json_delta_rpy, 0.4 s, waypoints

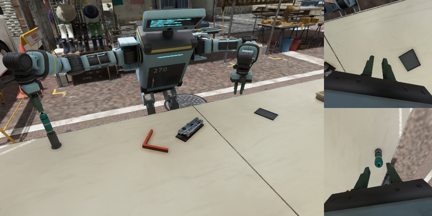R 413 -729 1000, 0 0 -100, -87 -49 0, 47. L 454 334 892, 1 0 -100, 43 90 0, 24. Base. Camera 1265 -419 1413, -81 26 -52, 32 95 -3

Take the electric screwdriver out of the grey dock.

{"right": {"position": {"x": -4.0, "y": 3.7, "z": -88.0}, "rotation": {"roll": 0.2, "pitch": 0.2, "yaw": 0.0}, "grip": 0.38}, "left": {"position": {"x": -0.2, "y": 0.0, "z": 0.1}}, "base": {"forward": 0.0, "left": -0.2, "turn_left": 0.0}}
